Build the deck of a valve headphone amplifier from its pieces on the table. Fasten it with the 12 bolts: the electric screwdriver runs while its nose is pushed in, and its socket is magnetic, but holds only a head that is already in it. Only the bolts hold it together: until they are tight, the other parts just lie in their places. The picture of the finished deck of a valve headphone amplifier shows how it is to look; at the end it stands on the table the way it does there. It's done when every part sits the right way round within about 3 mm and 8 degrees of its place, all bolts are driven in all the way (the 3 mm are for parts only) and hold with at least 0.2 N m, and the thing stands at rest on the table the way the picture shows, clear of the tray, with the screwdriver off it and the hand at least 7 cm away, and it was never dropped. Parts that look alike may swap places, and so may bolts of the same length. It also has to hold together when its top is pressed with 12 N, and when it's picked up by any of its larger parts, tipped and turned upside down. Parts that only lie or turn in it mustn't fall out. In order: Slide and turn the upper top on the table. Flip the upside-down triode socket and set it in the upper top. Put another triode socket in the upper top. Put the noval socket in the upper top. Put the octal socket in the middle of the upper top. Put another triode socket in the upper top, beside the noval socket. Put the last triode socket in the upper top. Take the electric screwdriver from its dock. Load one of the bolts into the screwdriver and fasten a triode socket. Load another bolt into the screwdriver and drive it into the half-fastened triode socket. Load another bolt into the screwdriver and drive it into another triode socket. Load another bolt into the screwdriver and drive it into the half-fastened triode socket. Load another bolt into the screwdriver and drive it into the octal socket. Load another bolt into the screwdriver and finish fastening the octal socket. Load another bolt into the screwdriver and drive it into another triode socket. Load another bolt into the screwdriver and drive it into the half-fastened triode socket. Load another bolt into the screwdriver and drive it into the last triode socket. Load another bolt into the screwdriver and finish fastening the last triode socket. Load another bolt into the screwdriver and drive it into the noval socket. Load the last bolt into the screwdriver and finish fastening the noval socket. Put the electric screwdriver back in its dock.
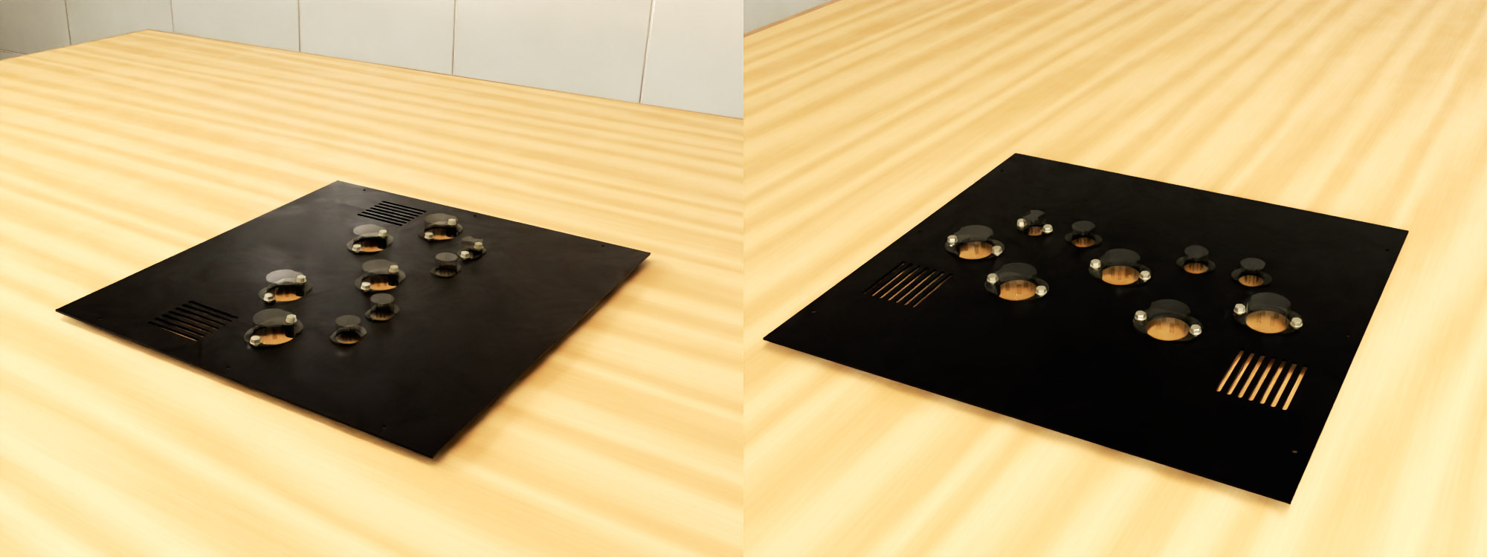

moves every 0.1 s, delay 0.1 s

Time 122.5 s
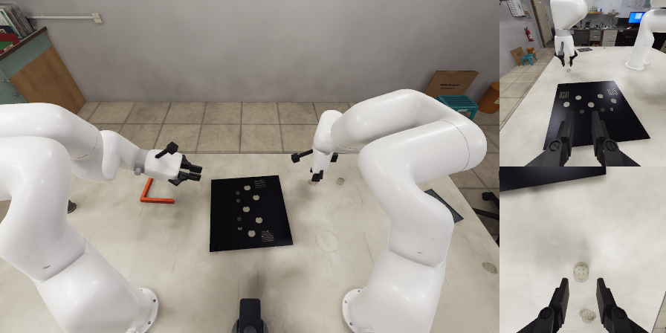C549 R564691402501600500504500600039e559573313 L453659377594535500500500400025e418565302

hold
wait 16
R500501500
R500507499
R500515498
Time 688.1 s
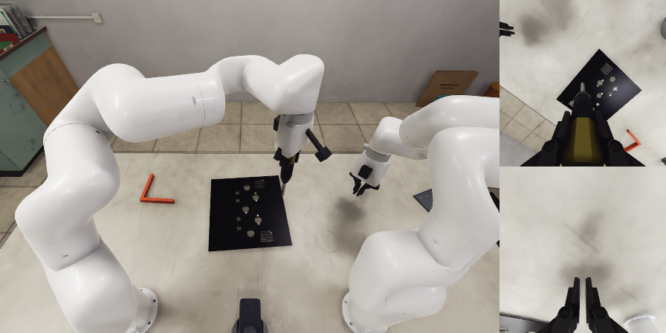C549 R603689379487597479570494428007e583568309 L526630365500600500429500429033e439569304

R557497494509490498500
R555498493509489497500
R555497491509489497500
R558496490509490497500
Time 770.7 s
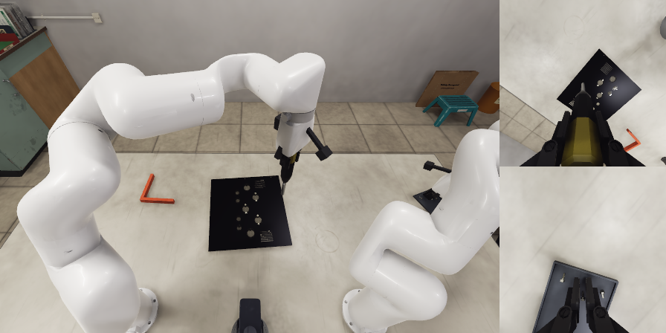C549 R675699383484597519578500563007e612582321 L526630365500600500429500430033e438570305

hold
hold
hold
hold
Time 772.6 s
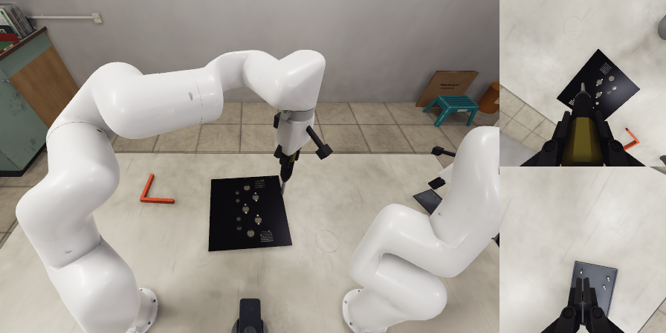C549 R668681383476596514587515547002e607576316 L526628365500600500429500429033e438570305

R444494497488518513500
R442494500488518512500
R445494499487517511500
R445495497487516511500
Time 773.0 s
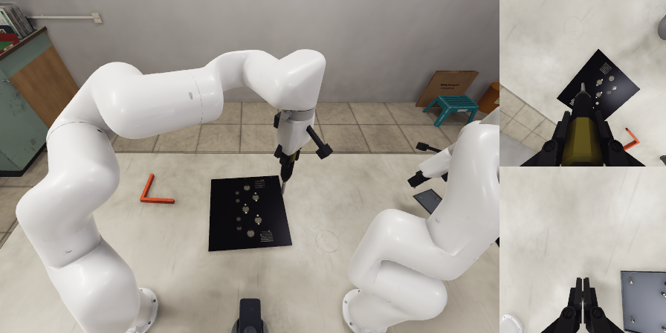C549 R646678382463593506592535520002e600572313 L526628365500600500429500430033e438570305

R443495497486517511500
R444494498485516510500
R443495499484516509500
R443495500484516509500
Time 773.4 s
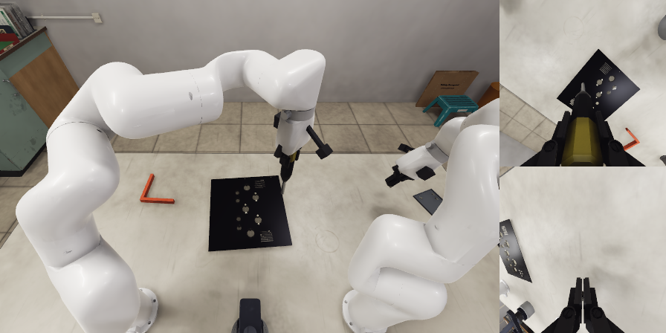C549 R623676381451587498587549490002e595570310 L526628365500600500429500429033e438570305

R444496499484516509500
R445497497484515508500
R444499498483514508500
R443501497482514508500
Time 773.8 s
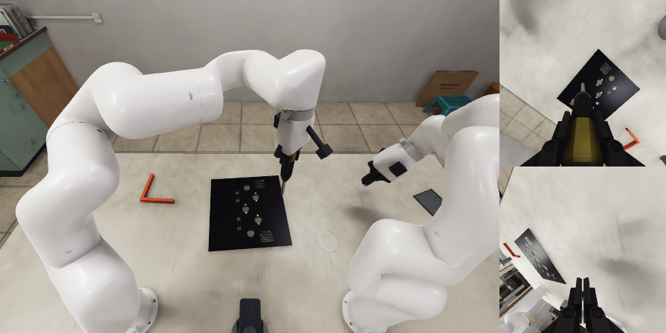C549 R600674380440580491575552460002e591568308 L526628365500600500429500429033e438570305

R445502498481513507500
R445501500481513506500 L500499500
R445500501481512506500
R445500499480512506500
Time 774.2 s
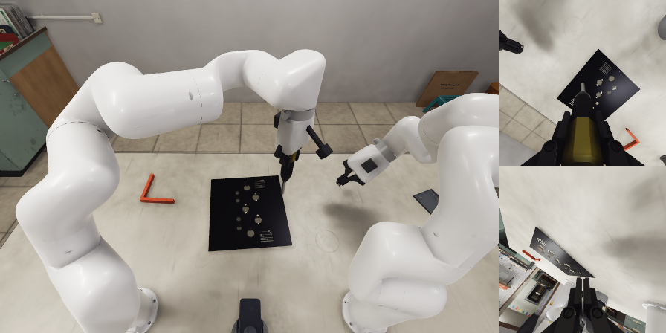C549 R577675380431570483561544434002e588568310 L526628365500600500429500430033e438570305

R445501498480512506500
R446502497480511505500
R444503497479511505500
R445502497479510504500
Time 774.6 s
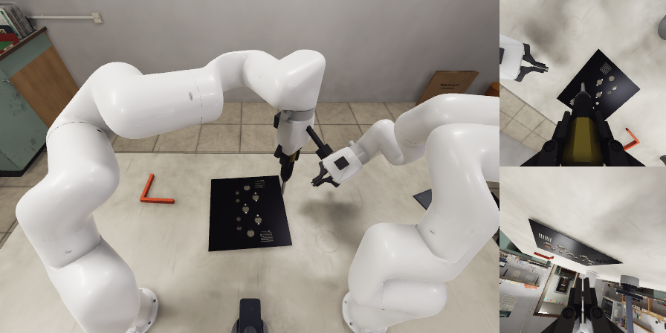C549 R554675379423559476546525415002e585570314 L526628365500600500429500430033e438570305

R447503494479509504500
R453502492481507503500
R465501492488505502500
R473499492
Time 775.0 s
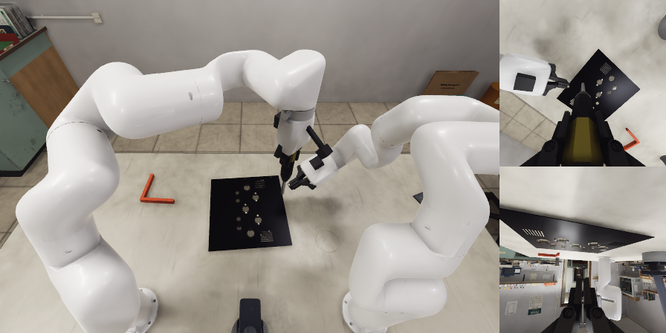C549 R534676377417548470535501406002e582572319 L526628365500600500429500430033e438570305

R486499495
R493499497500500500500
hold
hold
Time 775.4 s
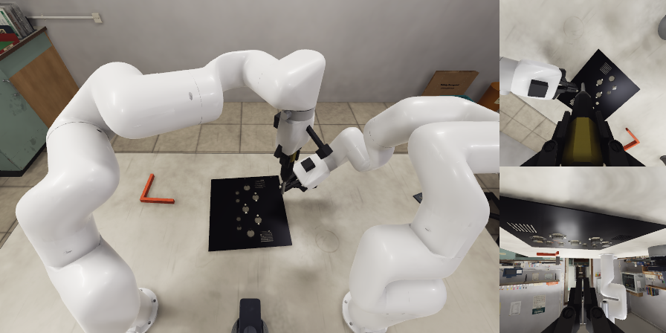C549 R528676375417547470534500406002e580572318 L526628365500600500429500429033e438570305

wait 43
R500500499 L500499500500499500500
R500500492 L500499500500494500500
R501500485 L500498501500489500500
R501500481 L500498501500486500500
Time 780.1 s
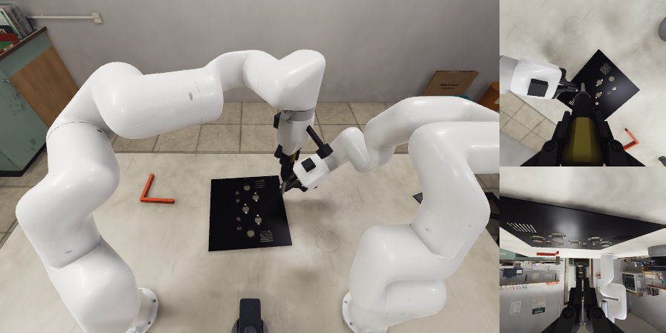C549 R528676374417547470534500406002e580571317 L526628365500600500431500427033e438570305

R501500483 L500499501500486500500
R501500487 L500500500500486500500
R501500492 L500499500500487500500
R501499497
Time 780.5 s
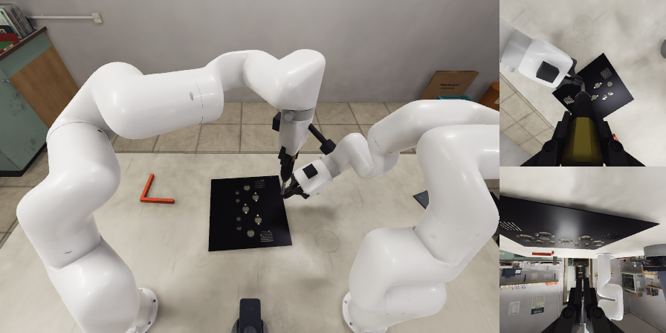C549 R529676367417547470534500406002e580569313 L526628365500600500447500415033e438570305

L500498500
L500499500500500500500
hold
hold
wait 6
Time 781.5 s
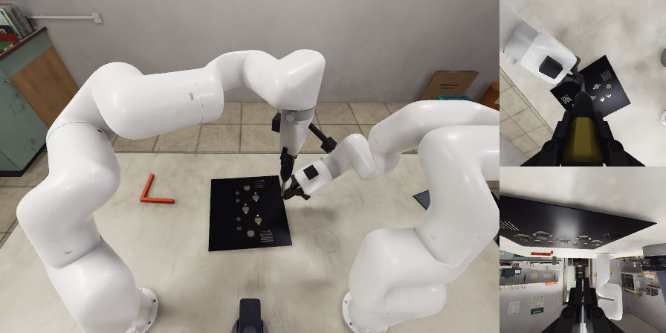C549 R529675366417547470534500406002e580569312 L526628365500600500453500412033e438570305

hold
hold
hold
hold
hold
hold
hold
hold
R501499501
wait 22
R500499500
R500497500
R500495500
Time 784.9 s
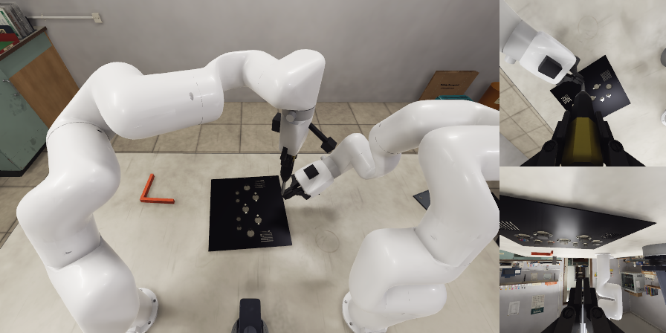C549 R529675366417547470534500406002e581569312 L526628365500600500453500412033e438570305

hold
hold
hold
hold
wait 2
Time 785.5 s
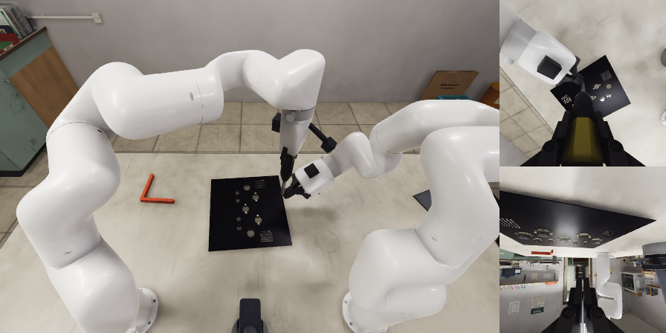C549 R529674366417547470534500406002e581568311 L526628365500600500453500412033e438570305

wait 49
R500501500500500500514
hold
hold
R503501501
R508502503500500500496
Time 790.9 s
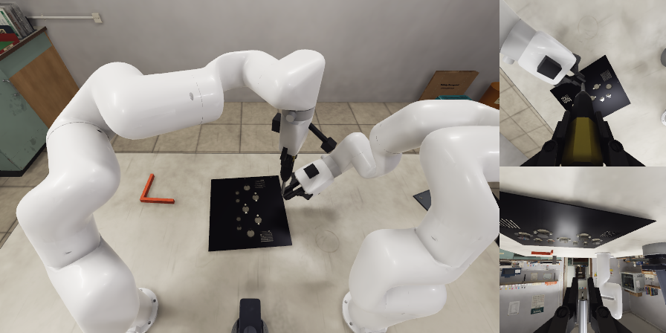C549 R529674366417547470534500406017e581568311 L526628365500600500453500412033e438570305

R508504505498500498500 L496501498
R503505506495499494500 L490504495
R487509505491498488500 L481510490
R472513506486497482500 L474515484
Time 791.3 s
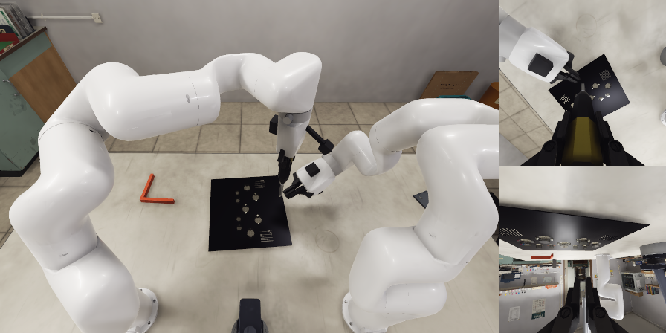C549 R531676368420549467535494406007e581569313 L523629364500600500453500412033e437569303

R458515504483497477500 L470520481
R455516502482497474500 L470522481
R454515501483498474500 L470524483
R451516499482498474500 L469526482501499500500
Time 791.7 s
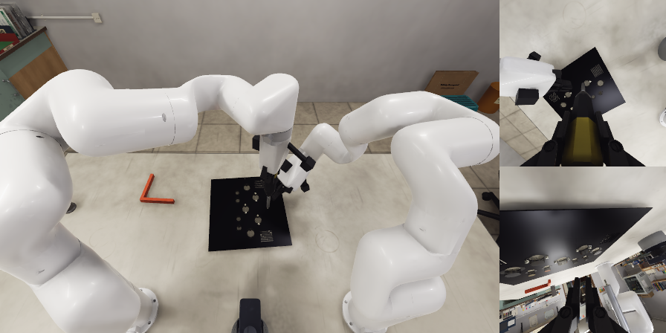C549 R516682370440563451531461413007e574573320 L512638357500600500453500412033e428565294

R454515498484499475500 L472524481
R456514498486499476500 L474520481
R466514497490500481500 L480516486
R480515499494500488500 L488512492
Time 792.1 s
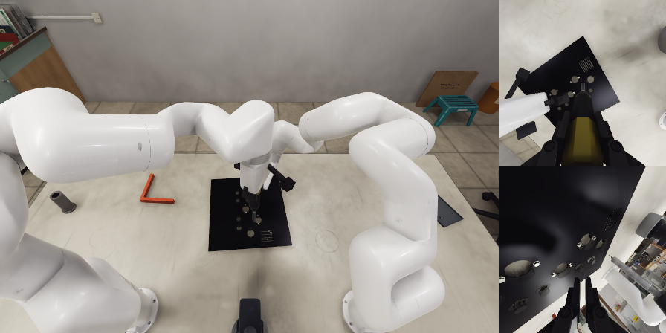C549 R497688369463567435514436425007e561584331 L500648349501600501453501412033e420563283

R492514501497501493500 L495511496
R496510499 L499509499
R498506500 L501508500
R499505500 L500507500
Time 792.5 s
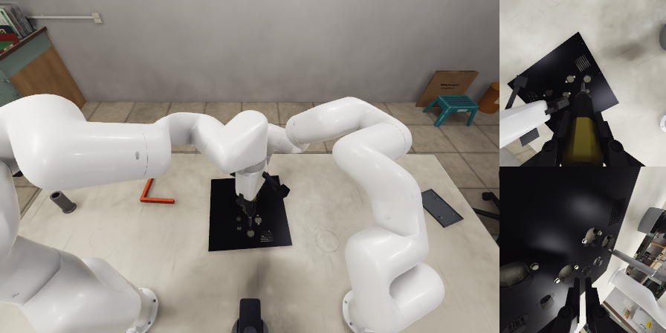C549 R493693369469567433508432427007e556590335 L499653348501600501453501412033e419563281

R499505500 L500506500
R499504501 L500503501
R499505500 L501502501
R499506500
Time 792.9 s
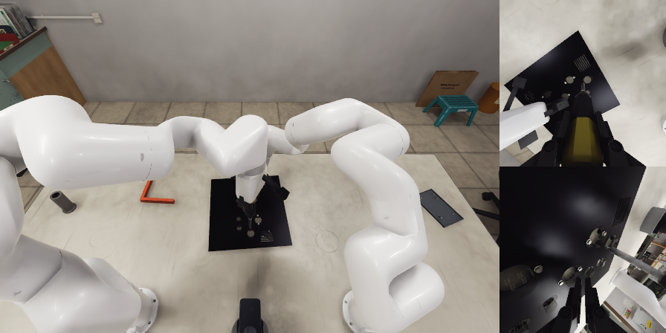C549 R493694369469567433508432427006e556591335 L499655348500600501453501412033e420563282

R499506499 L500499500
R500507497
R500506497
hold
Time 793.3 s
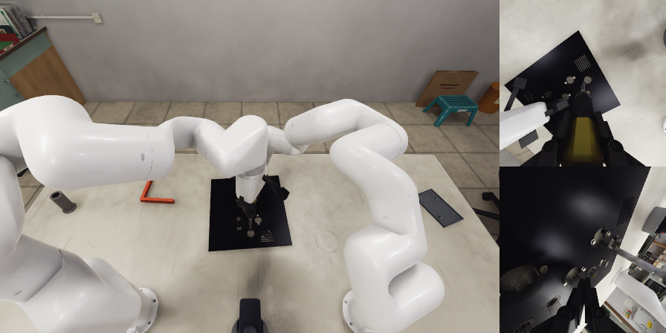C549 R493695370468568434508432427005e555592336 L499655348501600501453501412033e420563282

R500505496
hold
hold
hold
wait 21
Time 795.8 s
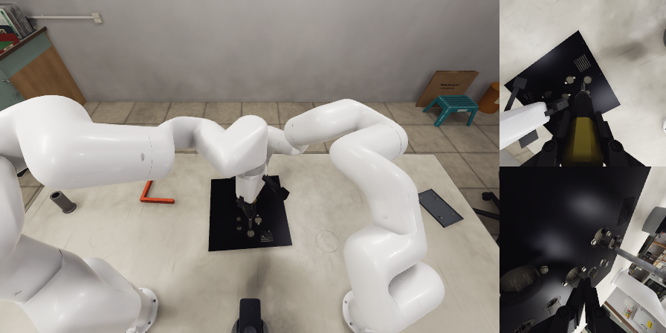C549 R493696370469568434508432427006e555592336 L499655348501600501453501412033e420563282

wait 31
L500500500
L500502500
L500504499
hold
hold
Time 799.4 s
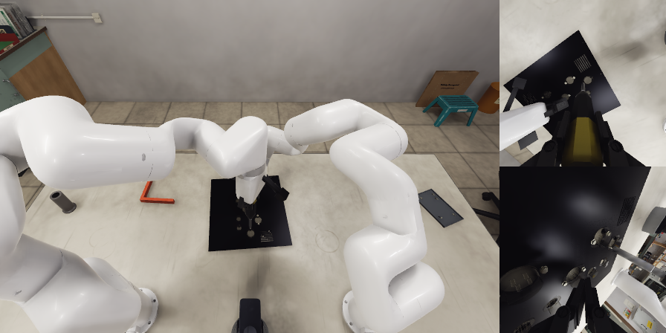C549 R493696370469568433508432427006e555592336 L499657348501600501453501412033e420563283

hold
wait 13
L500501500
L500503500
hold
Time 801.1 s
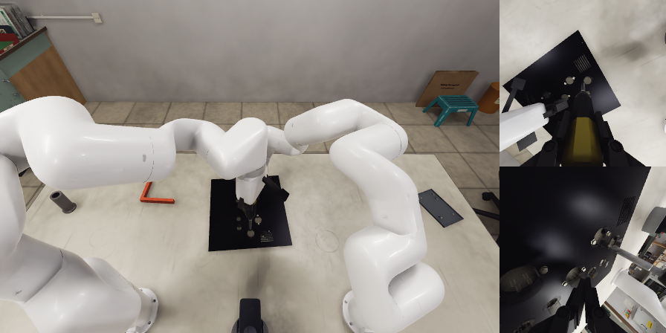C549 R493695370469568433508432427005e555592336 L499657348501600501453501412033e420563283

hold
hold
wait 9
L500501500
L500503500
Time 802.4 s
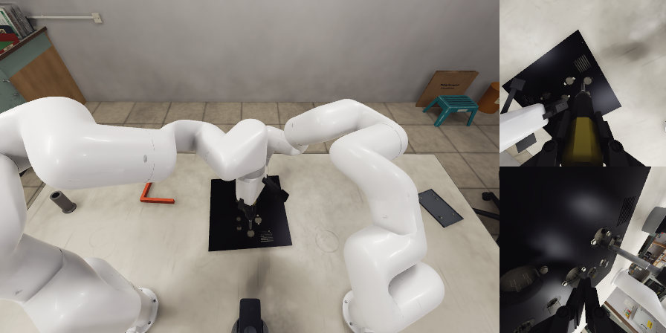C549 R493695370469568433508432427005e555592336 L499658348501600501453501412033e420563283

L500504500
L500505500
L500505500
hold
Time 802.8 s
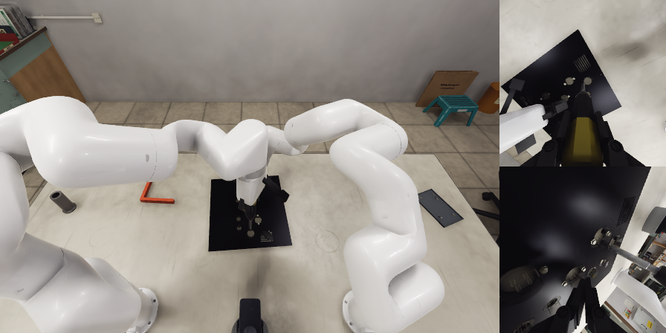C549 R493695370469568433508432427005e555592336 L499658348500600501453501412033e420563283

L499505499
hold
hold
L499505500
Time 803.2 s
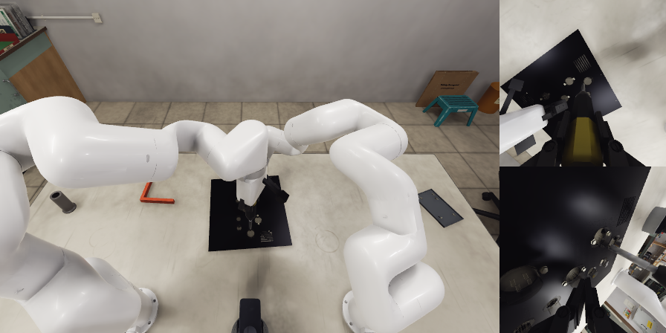C549 R493696370469568433508432427005e555592336 L499659348500600501453501412033e421563284

hold
hold
L499505499
hold
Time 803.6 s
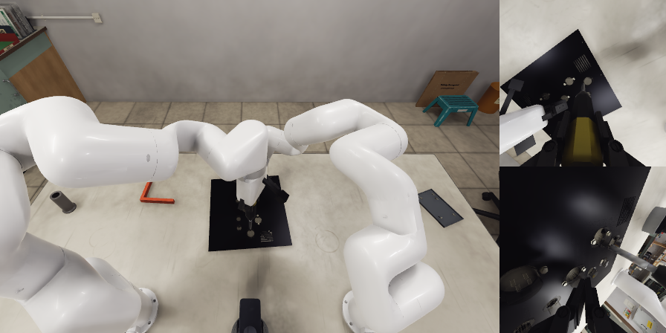C549 R493696370469568433508432427005e555592336 L499659348500600500453500412033e421563284

hold
hold
L500505500
hold
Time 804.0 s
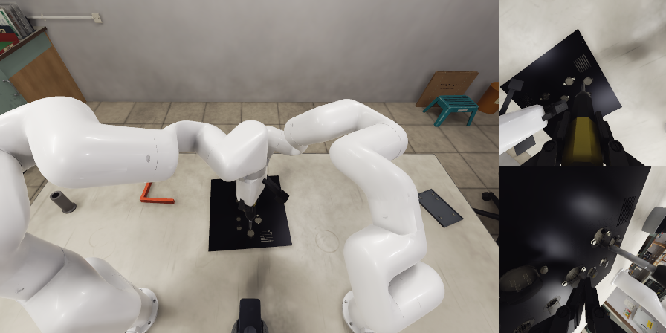C549 R493696370469568433508432427005e555592336 L499659348500600501453501412033e421563284

L499505499
L499505499
L499506499
hold
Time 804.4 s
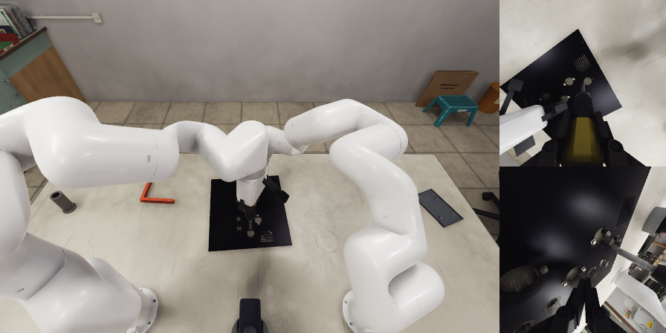C549 R493696370469568433508432427005e555592336 L499659348500600501453500412033e421563284

L499505499
hold
hold
hold
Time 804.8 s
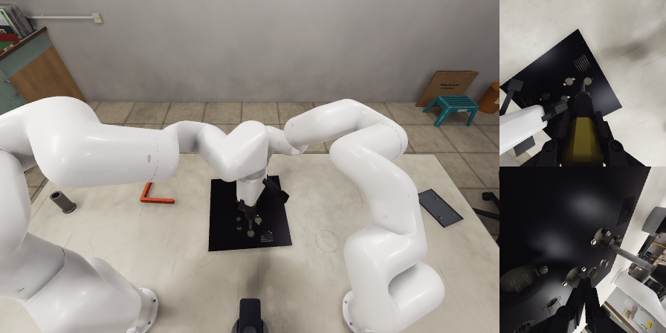C549 R493695370469568433508432427005e555592336 L499659348500600501453501412033e421563284

L499505500
L499506500
hold
L499505499
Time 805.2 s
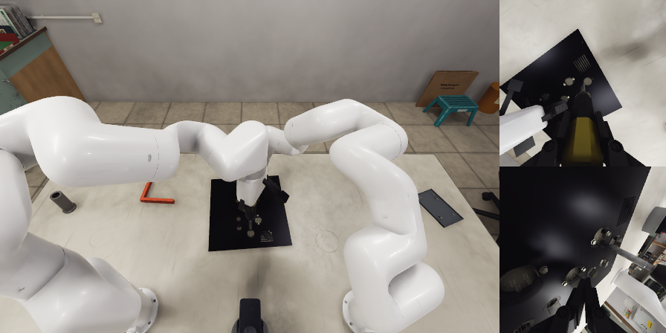C549 R493696370469568433508432427005e555592336 L499659348500600500453500412033e421563284

hold
L499505499
hold
hold
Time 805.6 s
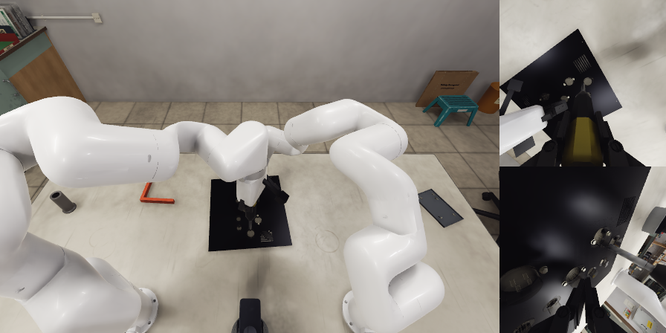C549 R493696370469568433508432427006e555592336 L499660348500600500453501412033e421563284

L499506499
hold
hold
L499505499
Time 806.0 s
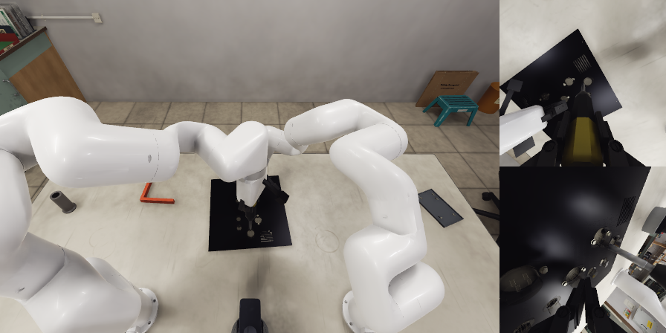C549 R493696370469568433508432427005e555592336 L499660348500600501453501412033e421563284

hold
hold
hold
hold
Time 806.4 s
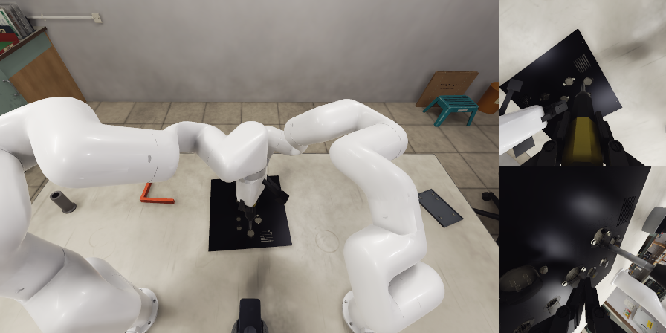C549 R493696370469568433508432427005e555592336 L499660348500600501453501412033e421563284

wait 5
Le504500496
hold
L500502499
L500498500
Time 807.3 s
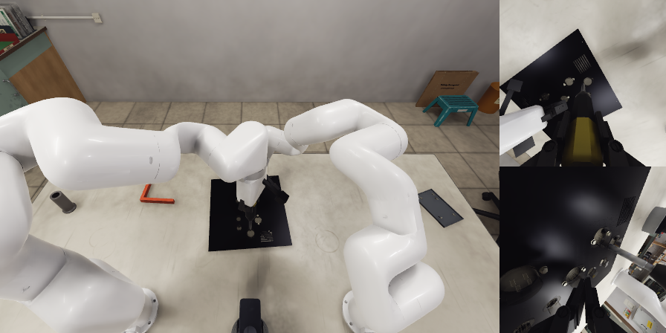C549 R493696370469568433508432427005e555592336 L499660348500600501453501412033e422563283

L500495500
L499495501
hold
hold
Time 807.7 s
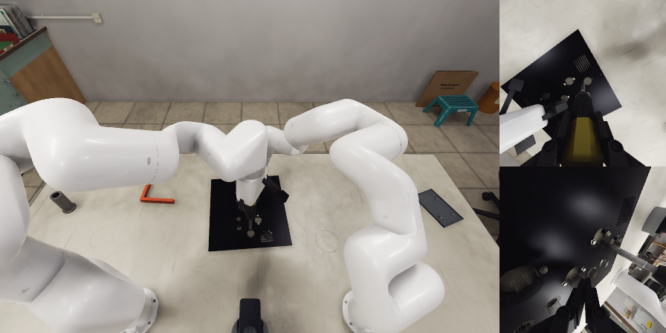C549 R493696370469568433508432427006e555592336 L499659348501600501453501412033e421563282

hold
hold
L500499499
hold
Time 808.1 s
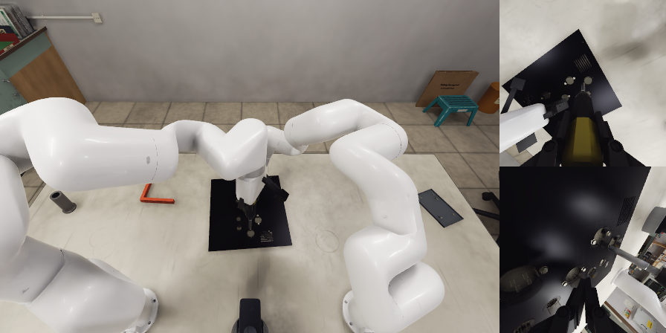C549 R493696370469568433508432427005e555592336 L499658348501600501453501412033e421563282

hold
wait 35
R501500497 L500495500
R501494497 L500490500
R504488497 L502486501
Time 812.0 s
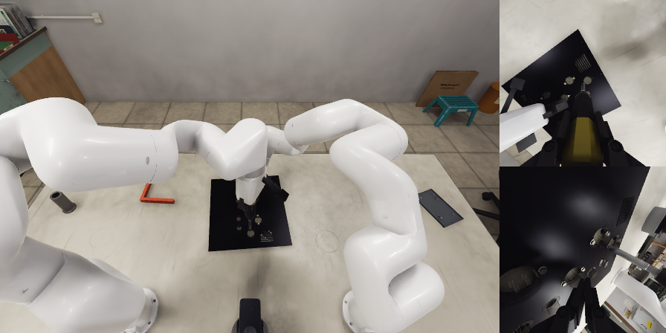C549 R493695369469567433508432428005e555592336 L499657348500600501453501412033e421563282

R509484501500501499500 L503487503500501500500
R523484502501503497500 L509487506500502500500
R538487501501504495500 L514486509500503500500
R549488502502505494500 L517485510500504500500
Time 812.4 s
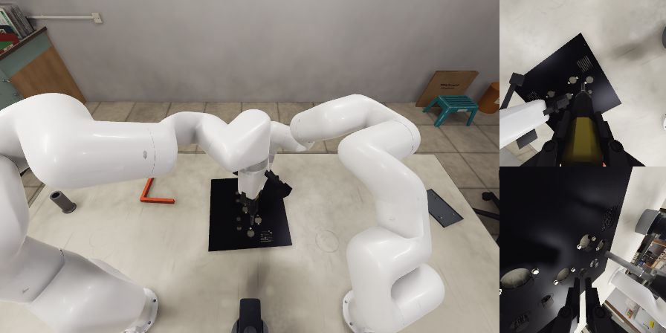C549 R499690369469569434504432427007e558587333 L501652350501600501452501412033e421563282

R555491501502505493500 L516485511500505500500
R556494500503505493500 L514486510500505500500
R554495501503505493500 L512487508500504500500
R555497501503505493500 L512488507500504500500
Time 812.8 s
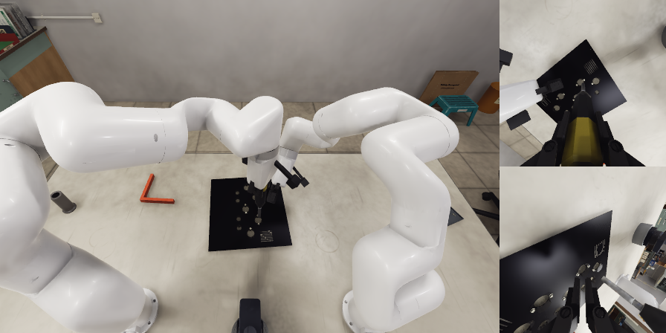C549 R521686369471574439493435424007e565579326 L507647354500600501446501416033e424563288

R554498501503505493500 L511489506500505500500
R555500499502504493500 L510490506500505500500
R556500499502504494500 L510488507500504499500
R556501498503505494500 L511488507500504500500
